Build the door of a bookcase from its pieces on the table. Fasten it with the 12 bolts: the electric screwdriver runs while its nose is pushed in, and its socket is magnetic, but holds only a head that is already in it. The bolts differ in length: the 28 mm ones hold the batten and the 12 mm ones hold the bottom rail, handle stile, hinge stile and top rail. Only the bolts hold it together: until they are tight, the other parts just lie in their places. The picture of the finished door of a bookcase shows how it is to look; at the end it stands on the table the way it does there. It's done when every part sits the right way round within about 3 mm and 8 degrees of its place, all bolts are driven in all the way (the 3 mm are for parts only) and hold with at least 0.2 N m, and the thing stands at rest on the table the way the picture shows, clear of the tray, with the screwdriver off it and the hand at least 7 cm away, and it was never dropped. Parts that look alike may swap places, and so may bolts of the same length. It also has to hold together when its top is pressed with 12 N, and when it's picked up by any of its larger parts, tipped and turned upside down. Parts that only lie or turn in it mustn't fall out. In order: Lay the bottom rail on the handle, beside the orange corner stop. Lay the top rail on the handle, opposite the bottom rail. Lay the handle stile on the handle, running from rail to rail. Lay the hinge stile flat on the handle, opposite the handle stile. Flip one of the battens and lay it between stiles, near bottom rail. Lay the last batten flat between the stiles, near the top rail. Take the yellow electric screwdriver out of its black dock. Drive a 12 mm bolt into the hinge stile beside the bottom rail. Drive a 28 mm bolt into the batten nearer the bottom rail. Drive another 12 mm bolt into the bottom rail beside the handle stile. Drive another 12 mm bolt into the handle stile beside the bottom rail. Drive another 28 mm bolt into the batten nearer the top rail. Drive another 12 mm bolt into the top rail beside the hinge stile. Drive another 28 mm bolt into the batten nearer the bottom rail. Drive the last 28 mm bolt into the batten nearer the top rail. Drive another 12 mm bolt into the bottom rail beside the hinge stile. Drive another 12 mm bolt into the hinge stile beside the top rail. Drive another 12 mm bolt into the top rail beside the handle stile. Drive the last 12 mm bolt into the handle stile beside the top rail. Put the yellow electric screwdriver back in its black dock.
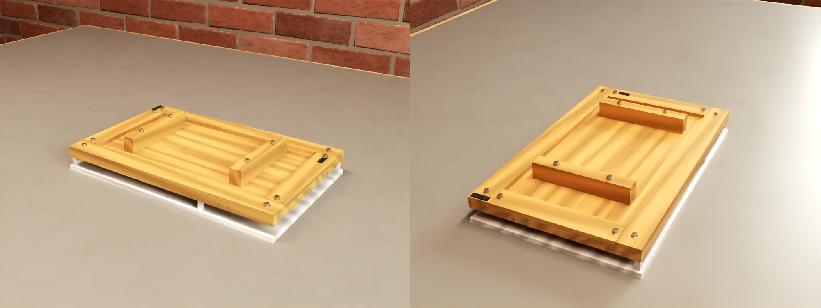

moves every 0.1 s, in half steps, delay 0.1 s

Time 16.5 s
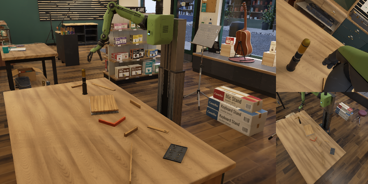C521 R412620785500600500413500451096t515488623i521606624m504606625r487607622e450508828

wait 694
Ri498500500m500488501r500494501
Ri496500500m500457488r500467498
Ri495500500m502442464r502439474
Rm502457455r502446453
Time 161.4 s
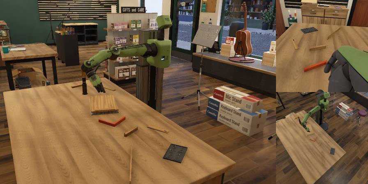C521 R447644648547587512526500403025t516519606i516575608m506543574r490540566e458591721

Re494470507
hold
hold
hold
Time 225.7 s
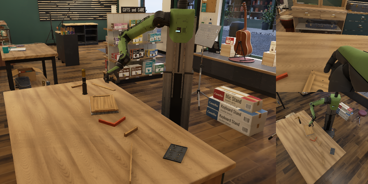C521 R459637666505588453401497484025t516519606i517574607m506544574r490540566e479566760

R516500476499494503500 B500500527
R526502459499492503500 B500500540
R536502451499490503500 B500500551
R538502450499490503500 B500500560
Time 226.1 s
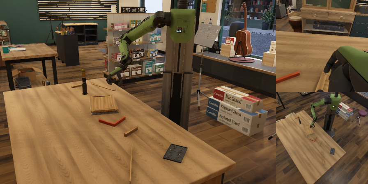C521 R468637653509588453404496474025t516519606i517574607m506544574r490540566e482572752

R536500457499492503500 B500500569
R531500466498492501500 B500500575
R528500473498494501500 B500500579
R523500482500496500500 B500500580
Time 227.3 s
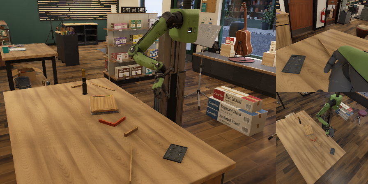C521 R547637594535588467440494421025t516519606i517574607m506544574r490540566e502584689

R445498518502510499500 B500500510
R445496518504510498500 B498500502
R454498515504508498500 B493500500
R470498510502506499500 B487500500
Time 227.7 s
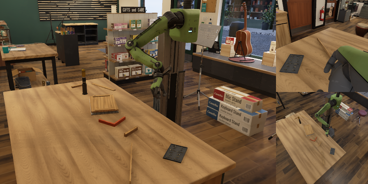C521 R542637596535588468437496422025t516519606i517574607m506544574r490540566e494571683

R484498509 B482500500
R492498507 B477500499
B471500499
B466500500
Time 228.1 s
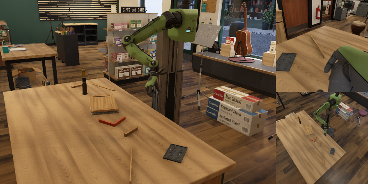C521 R535637603535588468435497424025t516519606i517574607m506544574r490540566e488565688

B461500500
B456500500
B451500500
B447500501
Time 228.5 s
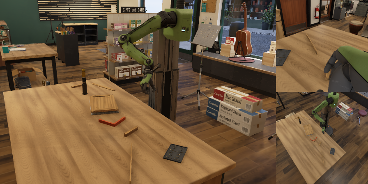C521 R527637617535588468435497424025t516519606i517574607m506544574r490540566e480565701

B443500501
B440500500
B436500500
B433500500
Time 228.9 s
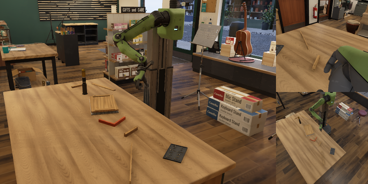C521 R515637637535588468435497424025t516519606i517574607m506544574r490540566e469565722

B430500500
B428500500
B426500500
B424500501
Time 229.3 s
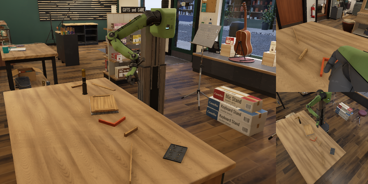C521 R501637663535588468435497424025t516519606i517574607m506544574r490540566e455565747

B423500501
R501498502 B423500501
B422500500
R500500500 B422500500
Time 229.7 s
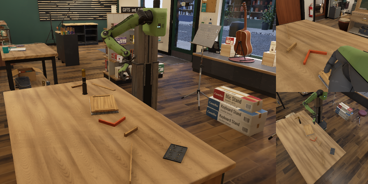C521 R486637690535588468436497424025t516519606i517574607m506544574r490540566e439565774

B423500500
R500500500 B423500500
B424500500
B426500500
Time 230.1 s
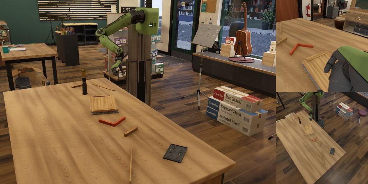C521 R470637718535588468436497424025t516519606i517574607m506544574r490540566e423565803

B428500501
B431500501
B434500500
B437500500
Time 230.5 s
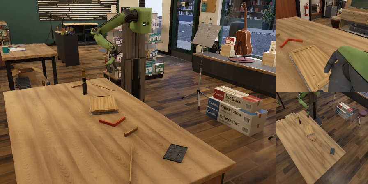C521 R455637745535588468436497423025t516519606i517574607m506544574r490540566e409565829

B440500500
B443500500
B448500500
B452500500
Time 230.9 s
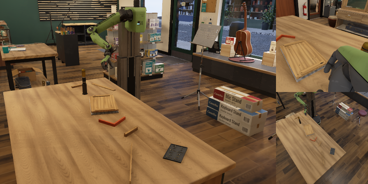C521 R443637767535588468436497423025t516519606i517574607m506544574r490540566e396565851

B456500501
B461500500
B467500500
B472500500
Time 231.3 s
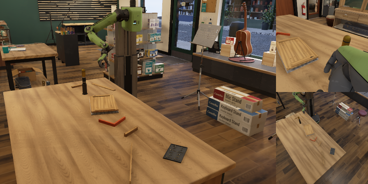C521 R434637783535588468436497423025t516519606i517574607m506544574r490540566e387565867

B477500500
B482500500
B488500500
B494500500
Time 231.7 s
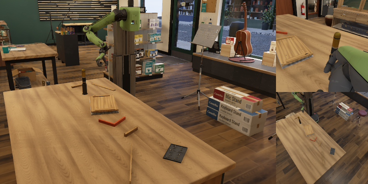C521 R429637792535588468436497423025t516519606i517574607m506544574r490540566e382565876

hold
hold
hold
hold
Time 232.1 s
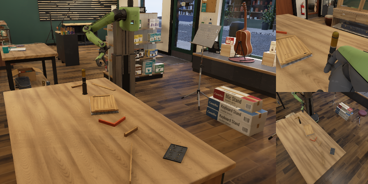C521 R428637793535588468436497423025t516519606i517574607m506544574r490540566e381565877

hold
hold
hold
hold
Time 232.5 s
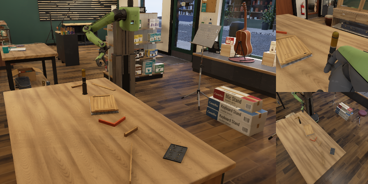C521 R428637793535588468436497423025t516519606i517574607m506544574r490540566e381565877

hold
hold
hold
hold
R500504500
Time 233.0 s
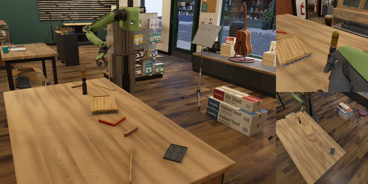C521 R428637793535588468436497423025t516519606i517574607m506544574r490540566e381565877

R500516500e500516500
R500532500e499532498
R500546500e499544498
R500554500e499552498
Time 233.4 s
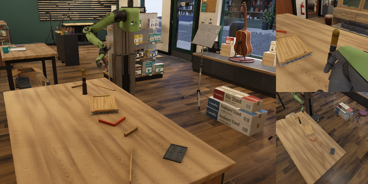C521 R428640793535588468436497423025t516519606i517574607m506544574r490540566e381569877

R501562502e499562498
R503566501e497566497
R503566501e494566492
R502564499e490562487
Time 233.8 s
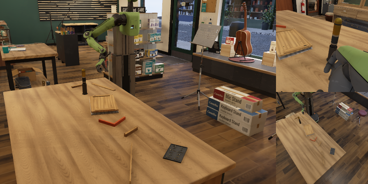C521 R428653793535588468436498423025t516519606i517574607m506544574r490540566e383582879

R500560500e486554482
R502548499e483544479
R503534501e482530477
R503518501e483514479
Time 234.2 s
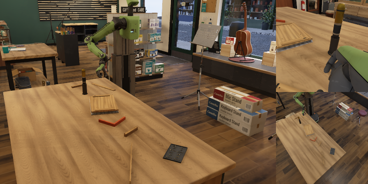C521 R428665793536588469436498423025t516519606i517574607m506544574r490540566e383594880

hold
hold
hold
hold
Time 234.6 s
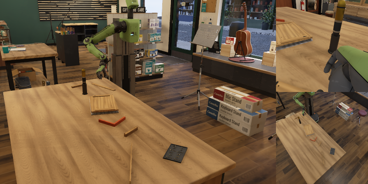C521 R428667793535588468436497423025t516519606i517574607m506544574r490540566e382595877

hold
R500502500
hold
hold
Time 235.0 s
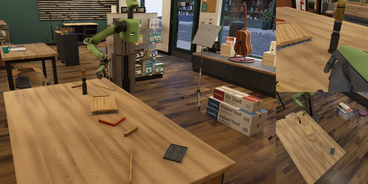C521 R428667793535588468436497423025t516519606i517574607m506544574r490540566e382596878

hold
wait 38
R497514499500500500500
R494534500503500501500
R493552503504500500500
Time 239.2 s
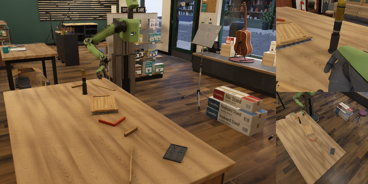C521 R428668793535588468436498423025t516519606i517574607m506544574r490540566e382597878

R495562504504500500500
R502564506504500500500
R507560506504500498500
R508548503504498498500
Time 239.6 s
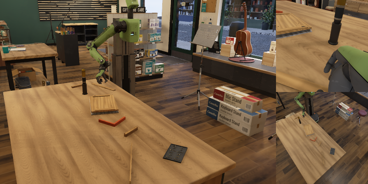C521 R427680794535589471436500423025t516519606i517574607m506544574r490540566e389609884

R503536501
R502520499
hold
hold
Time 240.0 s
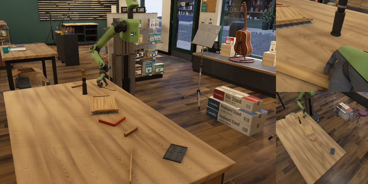C521 R428688794536590473437502423025t516519606i517574607m506544574r490540566e394615886

hold
Ri499500501
hold
hold
hold
hold
hold
hold
hold
hold
hold
hold
Ri500501500
hold
hold
Ri499501501
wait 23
Rt500502500i500499500
Rt500504500i500495500
R500504500501500502500i501495500
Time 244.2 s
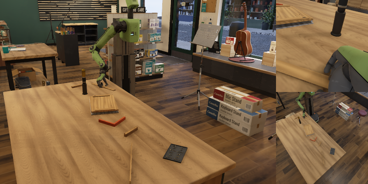C521 R428688794536590473437502423024t516520606i516574608m506544574r490540566e394615886

Rt501503500i501495500
R501502502i501495500
Rt500503500
Rt500503500i500496500
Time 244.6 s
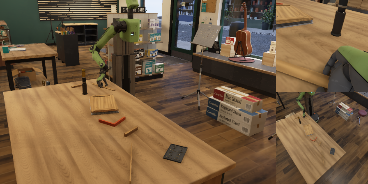C521 R428688794535590474437502423017t517524606i518568607m506544574r490540566e394615886

Rt500503500i500496500
Rt500503500i500496500
Rt501503500i500498500
Rt500500499i500499500
Rt500502499i500497499m500500498r500500498
Rm500500497r500500497
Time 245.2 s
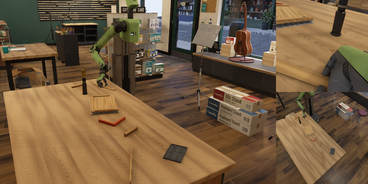C521 R428688794535590474437502423012t517527606i518565608m506544574r490540566e394615886

Rt500503499i500495498m500500497
Rt500504499i501494498m500500497r500500497
Rm500500497r500500497
Rt500505498i501493497m500500497
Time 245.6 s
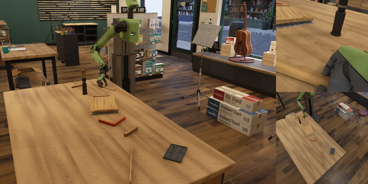C521 R428688795535590474437502423012t517528606i517565608m506544570r490541562e394615886

Rm500500497r500501497
Rm500500497
Rm500500497r500501497
Rm500500497r500501497
Rm500501498
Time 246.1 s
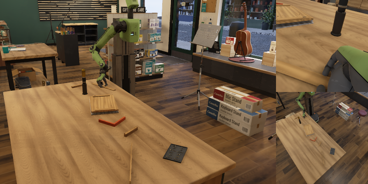C521 R428688795535590474437502423012t517528606i517565608m506544565r490542558e394615886

Rm500501498r500501498
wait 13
R500500500
R500496500
R500494500
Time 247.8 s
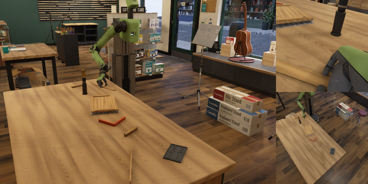C521 R428688795535590474437502423012t517528606i517565608m506545563r490543555e394615886

R499486498497502499500i501492497
R500476500
R500466500
R500460500496500502500
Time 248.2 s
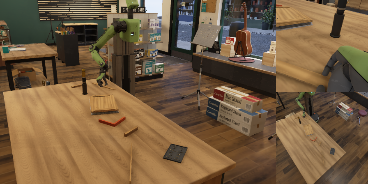C521 R428685794535590473436502423012t517528607i517565608m506545563r490543555e392613886

R500450500496500502500
R500446496494502502500
R502456467493512503500
R499472435493524503500
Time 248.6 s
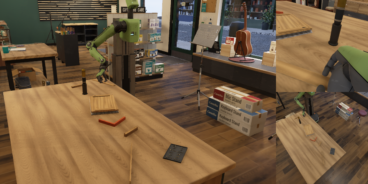C521 R428676794534589470436499423012t517528607i517565608m506545563r490543555e387605882

R501482413494530500500
R502486404496530502500
R500484400499526503500
R498482401501520502500
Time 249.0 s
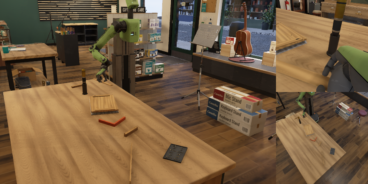C521 R428671778527588461423496437012t517528607i517565608m506545563r490543555e397615875

R496482400501514502500
R495482403503510501500
R493482410
R493484421501502502500
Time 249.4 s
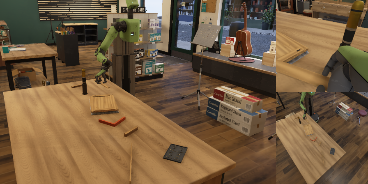C521 R428669757522589460416496446012t517528607i517565608m506545563r490543555e413620860

R493488440
R493488457501500502500
R495492478
hold
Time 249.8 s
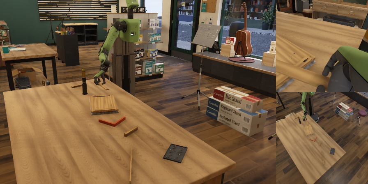C521 R427666743521590461416497446012t517528607i517565608m506545563r490543555e423617848

hold
hold
R500500500
hold
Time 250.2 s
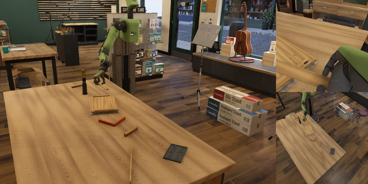C521 R427666743521590461416497446012t517528607i517565608m506545563r490543555e423617848

B505500500
B514500500
Rt499505498 B524500500
B532500500
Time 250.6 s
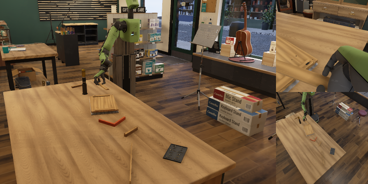C521 R428665740521590461416497446012t517528607i517565608m506545563r490543555e424617846

B541500500
B549500500
B556500500
B561500500
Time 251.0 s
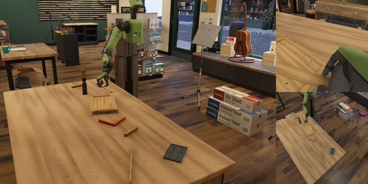C521 R437666724521590461416497446012t516528607i517565608m506545563r490543555e432617831

B566500500
B569500500
B572500500
B572500500
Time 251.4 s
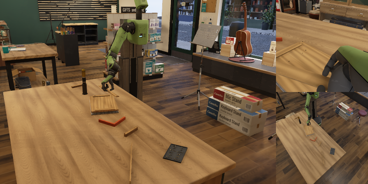C521 R451666700521590461416497446012t516528607i517565608m506545563r490543555e446617808

B572500500
B571500500
Rt501505497 B568500500
B564500500
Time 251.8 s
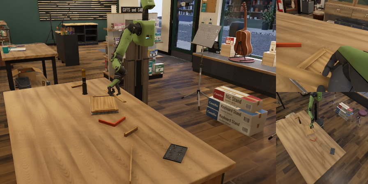C521 R466666674521590461416497446012t516528607i517565608m506545563r490543555e460617782

B558500500
B552500500
B545500500
B537500500
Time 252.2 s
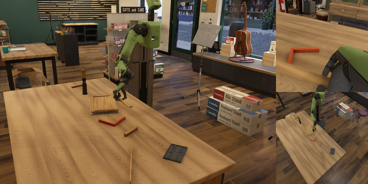C521 R477666653521590461416497446012t517528607i517565608m506545563r490543555e473617760

B528500500
B519500500
B509500499
R493498505 B502500493
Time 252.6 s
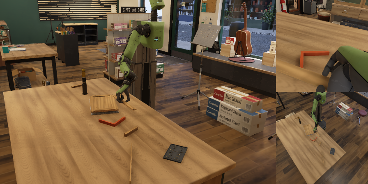C521 R483666643521590461416497446012t517528607i517565608m506545563r490543555e479617749

R476498510498504501500t499505497 B499500480
R449500519497510503500 B500500462
R424506527498516505500 B500500446
R419508533498518505500 B500500436
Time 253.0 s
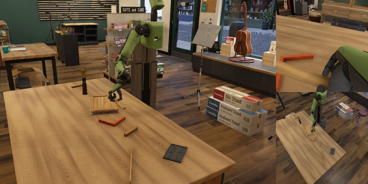C521 R462666651515590458410495457012t517528607i517565608m506545563r490543555e472616754

R430506535498514505500t500505498 B500500431
R455502527497510503500 B500500432
B500500438
R510498494500498500500 B500500450
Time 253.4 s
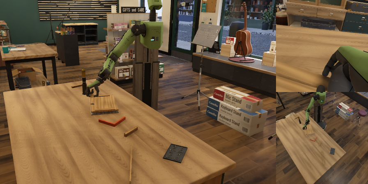C521 R416667677500589455402492484012t517528607i517565608m506545563r490543555e450614774

R536494472502492499500 B500500466
R558492452501486497500 B500500485
R571492441502484495500
R567494447502486495500
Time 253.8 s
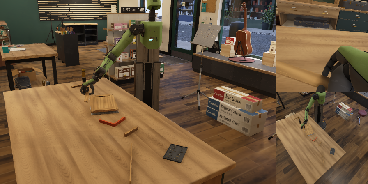C521 R411667681502589455401494485012t517528607i517564608m506545563r490543555e447615780

R546496464501490497500
R522498485
R509498496500498500500t500505497
hold
